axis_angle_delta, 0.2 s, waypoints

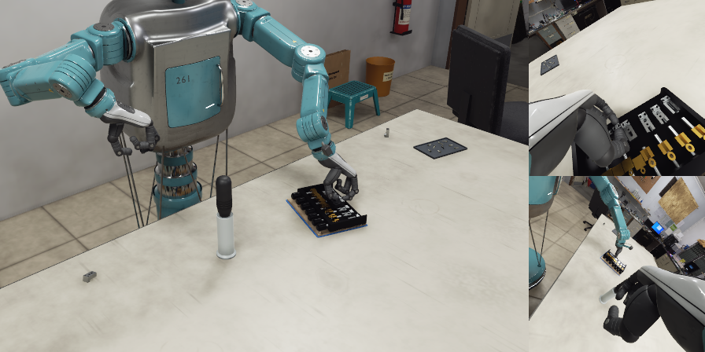R 499 -406 268, 0 0 -100, 35 94 0, 6, tips 18 32 106, 18 63 108, 6 44 74. L 651 101 15, 19 -33 -92, -33 -91 25, 3, tips 18 -34 106, 18 -59 108, 7 -45 63. Base. Camera 1504 -938 823, -65 59 -48, 67 74 0

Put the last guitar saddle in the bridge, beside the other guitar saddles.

right position: 0.0 0.0 0.0; thumb: 0.0 -0.1 0.0; index: 0.0 0.0 0.0; middle: 0.0 0.0 0.0
left position: 0.0 0.0 0.2; rotation: -0.94 0.34 0.00 2.7; gripper: 0.7; thumb: 0.0 0.2 0.0; index: -0.1 -0.2 0.0; middle: 0.0 0.1 0.3
